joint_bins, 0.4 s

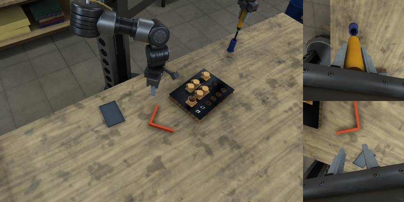R joints 120 46 -126 104 -72 16 -56, 511 -380 267, 0 0 -100, 34 -94 0, 40. L joints 112 37 -128 78 -71 21 13, 595 406 250, 0 1 -100, 91 -42 0, 30. Torso joints 763. Base. Camera 868 -924 1047, -34 49 -80, 80 59 3

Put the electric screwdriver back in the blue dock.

128 128 128 128 128 128 128 92 112 129 129 127 139 118 130 0 128 128 128 128
